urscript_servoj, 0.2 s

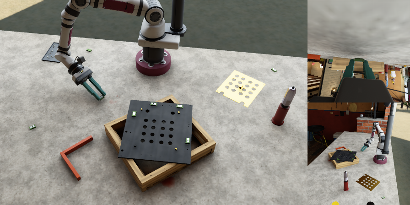R joints 68 65 96 21 90 -11, 264 -190 25, 46 76 -45, -85 52 0, 22. Camera 1135 170 966, -67 -10 -73, -15 99 0
servoj([1.1884, 1.1332, 1.6776, 0.3608, 1.5626, -0.1944])
rq_move(186)

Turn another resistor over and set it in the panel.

servoj([1.1875, 1.1377, 1.6782, 0.3638, 1.5576, -0.1956])
rq_move(255)
